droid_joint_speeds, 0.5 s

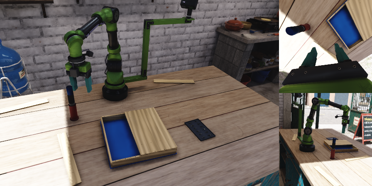R joints 23 7 -20 96 -22 93 -37, 286 -237 262, 3 4 -100, 58 81 5, 60. Camera 1088 -319 751, -76 35 -55, 39 92 5

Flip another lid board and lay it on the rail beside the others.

[0.34, -0.04, -0.30, 0.06, 0.00, -0.01, -0.12, 0.37]
